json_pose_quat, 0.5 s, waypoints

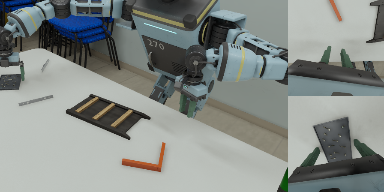R 600 -529 781, -1 0 -100, -79 62 1, 110. L 390 299 887, 0 0 -100, -26 -97 0, 31. Base. Camera 1225 706 1461, -70 -51 -50, -62 78 8
{"right": {"position": [0.600, -0.529, 0.781], "rotation": [0.002, 0.438, -0.899, -0.002], "gripper": 0.110}, "left": {"position": [0.390, 0.299, 0.887], "rotation": [0.002, 0.992, -0.129, 0.000], "gripper": 0.031}, "base": [0.000, 0.000, 0.000]}

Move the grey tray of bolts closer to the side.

{"right": {"position": [0.600, -0.529, 0.774], "rotation": [0.001, 0.438, -0.899, -0.002], "gripper": 0.070}}
